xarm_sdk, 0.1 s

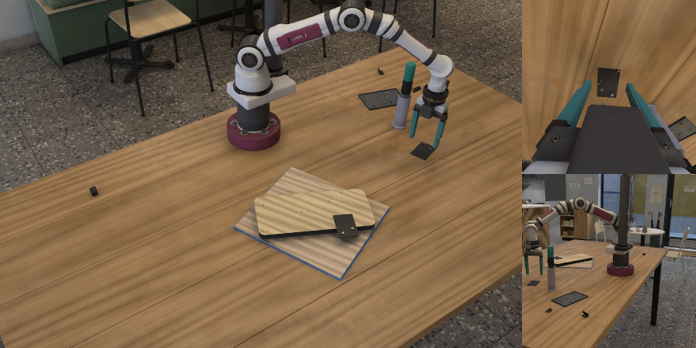R 366 370 57, 0 0 -100, -96 -29 0, 66. Camera 1183 -754 1045, -63 42 -65, 55 83 0
arm.set_servo_cartesian([365.5, 370.5, 57.0, 179.7, -0.1, -73.0])
arm.set_gripper_position(700)

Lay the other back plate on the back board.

arm.set_servo_cartesian([365.8, 372.7, 54.0, 179.7, -0.1, -73.0])
